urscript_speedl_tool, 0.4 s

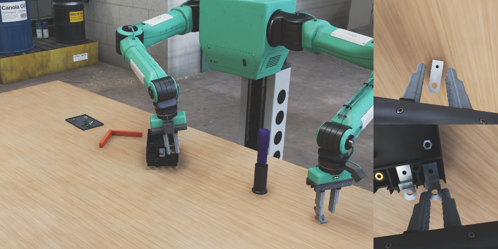R -38 638 1396, 14 99 6, 99 -14 6, 17. L 382 677 1106, 1 100 0, -95 0 -32, 30. Camera 1479, 0 37 93, 100 -1 0

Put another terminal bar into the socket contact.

speedl(in_tool([-0.001, 0.006, 0.006, 0.29, 0.00, 0.01]), a=5) # right
rq_move(255) # right
speedl(in_tool([0.000, 0.000, 0.000, 0.00, 0.00, 0.00]), a=5) # left
rq_move(186) # left
